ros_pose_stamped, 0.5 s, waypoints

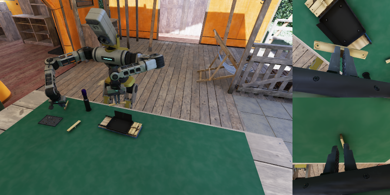R 417 -289 57, -38 -18 -91, 42 -91 0, 12. L 419 220 222, -1 0 -100, 58 -81 0, 7. Base. Camera 1143 638 852, -78 -23 -59, -30 95 2
right_pose: {position: {x: 0.4171, y: -0.2894, z: 0.0571}, orientation: {x: 0.953, y: 0.210, z: -0.211, w: 0.047}}
right_gripper: {position: 0.0118}
left_pose: {position: {x: 0.4195, y: 0.2200, z: 0.2216}, orientation: {x: -0.952, y: -0.305, z: 0.003, w: 0.000}}
left_gripper: {position: 0.0067}
base: {forward: 0.0000, left: 0.0000, turn_left: 0.000}

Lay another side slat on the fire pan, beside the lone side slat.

right_pose: {position: {x: 0.4108, y: -0.2940, z: 0.0391}, orientation: {x: 0.954, y: 0.211, z: -0.208, w: 0.048}}
left_pose: {position: {x: 0.4273, y: 0.1644, z: 0.1735}, orientation: {x: -0.788, y: -0.615, z: 0.003, w: -0.004}}
left_gripper: {position: 0.0000}
